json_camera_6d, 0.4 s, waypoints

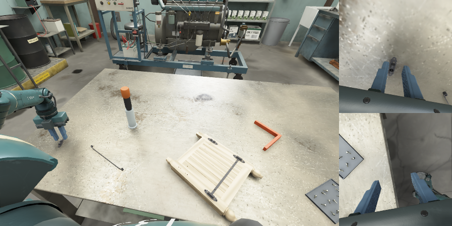R 453 322 357, 14 76 64, -12 65 -75, 60. L -504 111 719, 2 85 53, 99 -10 13, 27. Base. Head 25 41. Camera 584, 0 -75 -66
{"right": {"position": [0.453, 0.322, 0.357], "rotation": [0.984, -0.030, -0.178, -0.116, 0.652, -0.749], "gripper": 0.060}, "left": {"position": [-0.504, 0.111, 0.719], "rotation": [-0.162, -0.518, 0.840, 0.987, -0.105, 0.126], "gripper": 0.027}, "base": [0.000, 0.000, 0.000], "head": [0.437, 0.716]}

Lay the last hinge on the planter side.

{"right": {"position": [0.453, 0.322, 0.356], "rotation": [0.983, -0.030, -0.179, -0.116, 0.652, -0.749], "gripper": 0.060}, "left": {"position": [-0.507, 0.128, 0.716], "rotation": [-0.164, -0.645, 0.746, 0.986, -0.108, 0.124], "gripper": 0.021}, "base": [0.000, 0.000, 0.000], "head": [0.436, 0.716]}
